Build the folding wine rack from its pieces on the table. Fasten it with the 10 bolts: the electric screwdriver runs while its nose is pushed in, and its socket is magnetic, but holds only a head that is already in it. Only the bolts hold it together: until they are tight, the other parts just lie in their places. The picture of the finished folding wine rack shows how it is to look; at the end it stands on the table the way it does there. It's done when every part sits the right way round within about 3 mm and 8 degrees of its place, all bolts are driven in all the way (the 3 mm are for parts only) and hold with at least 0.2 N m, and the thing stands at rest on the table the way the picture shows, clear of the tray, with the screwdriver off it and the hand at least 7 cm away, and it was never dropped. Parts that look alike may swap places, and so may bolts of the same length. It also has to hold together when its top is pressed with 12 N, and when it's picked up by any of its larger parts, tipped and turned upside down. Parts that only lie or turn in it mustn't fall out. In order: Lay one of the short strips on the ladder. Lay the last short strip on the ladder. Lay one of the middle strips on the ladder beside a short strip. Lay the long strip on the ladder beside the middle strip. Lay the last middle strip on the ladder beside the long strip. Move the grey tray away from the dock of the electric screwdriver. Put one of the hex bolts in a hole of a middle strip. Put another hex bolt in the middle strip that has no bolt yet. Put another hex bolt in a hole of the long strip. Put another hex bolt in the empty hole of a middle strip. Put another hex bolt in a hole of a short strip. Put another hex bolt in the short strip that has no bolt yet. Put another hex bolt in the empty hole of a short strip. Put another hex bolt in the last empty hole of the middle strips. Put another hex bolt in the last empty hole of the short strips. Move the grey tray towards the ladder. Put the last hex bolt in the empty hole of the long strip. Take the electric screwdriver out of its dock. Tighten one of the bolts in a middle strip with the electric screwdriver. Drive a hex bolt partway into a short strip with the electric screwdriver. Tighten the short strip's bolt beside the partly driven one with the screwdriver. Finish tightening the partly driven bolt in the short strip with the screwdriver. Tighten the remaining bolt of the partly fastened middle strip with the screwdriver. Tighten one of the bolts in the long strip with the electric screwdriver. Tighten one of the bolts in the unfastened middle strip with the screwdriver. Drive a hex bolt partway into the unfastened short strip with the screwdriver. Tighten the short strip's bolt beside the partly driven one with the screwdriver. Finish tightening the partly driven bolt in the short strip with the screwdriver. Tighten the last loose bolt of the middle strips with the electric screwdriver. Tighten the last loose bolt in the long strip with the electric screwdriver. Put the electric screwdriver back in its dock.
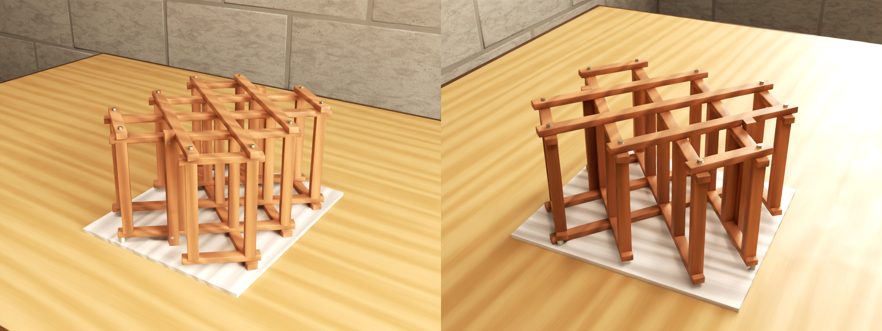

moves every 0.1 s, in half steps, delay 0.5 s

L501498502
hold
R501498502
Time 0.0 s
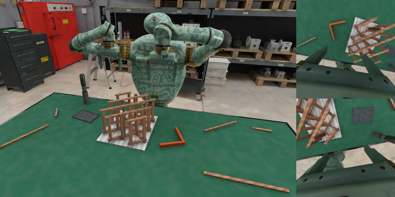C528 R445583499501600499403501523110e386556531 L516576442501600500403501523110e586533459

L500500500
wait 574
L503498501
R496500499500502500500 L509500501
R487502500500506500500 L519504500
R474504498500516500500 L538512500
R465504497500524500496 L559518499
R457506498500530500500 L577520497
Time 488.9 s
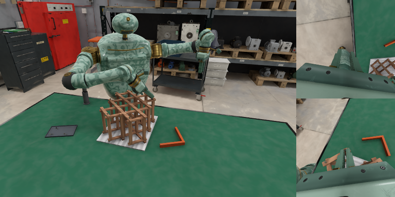C528 R508613468568570521529501404006e399588460 L587592519500600500444501417026e593564586

hold
hold
hold
hold
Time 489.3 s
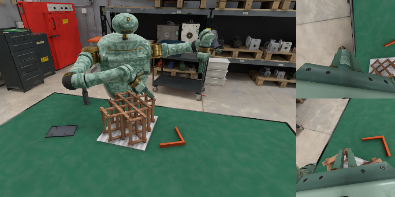C528 R508613468568570521530501404013e400588460 L587592519500600500444501417026e593564586

hold
hold
hold
hold
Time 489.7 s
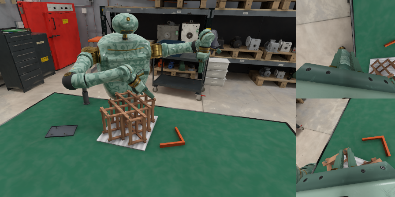C528 R508613468568570521530501404013e400588460 L587592519500600500444501417026e593564586

hold
hold
hold
hold
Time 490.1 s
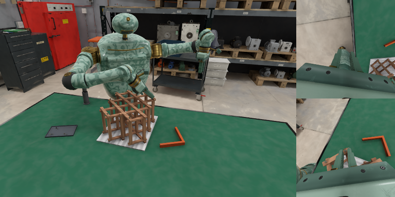C528 R508613468568570521530501404013e400588460 L587592519500600500444501417026e593564586

hold
hold
hold
hold
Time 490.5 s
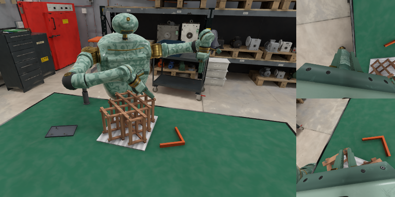C528 R508613468568570521530501404013e400588460 L587592519500600500444501417026e593564586

hold
hold
hold
hold
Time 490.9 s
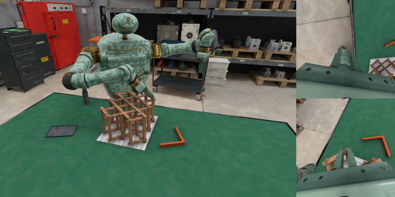C528 R508613468568570521530501404013e400588460 L587592519500600500444501417026e593564586

hold
hold
hold
hold
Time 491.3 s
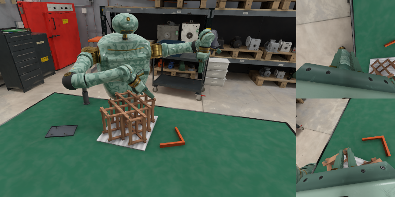C528 R508613468568570521530501404013e400588460 L587592519500600500444501417026e593564586

hold
hold
hold
hold
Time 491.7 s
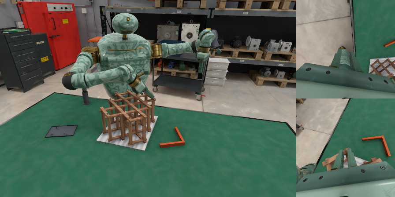C528 R508613468568570521530501404013e400588460 L587592519500600500444501417026e593564586

hold
hold
hold
hold
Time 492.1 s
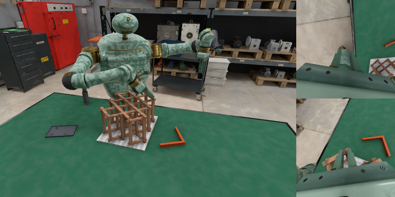C528 R508613468568570521530501404013e400588460 L587592519500600500444501417026e593564586

hold
hold
hold
hold
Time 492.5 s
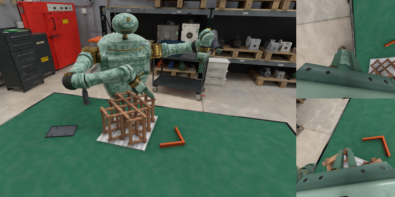C528 R508613468568570521530501404013e400588460 L587592519500600500444501417026e593564586

hold
hold
hold
hold
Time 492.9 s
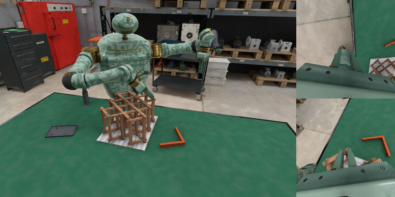C528 R508613468568570521530501404013e400588460 L587592519500600500444501417026e593564586

hold
hold
hold
hold
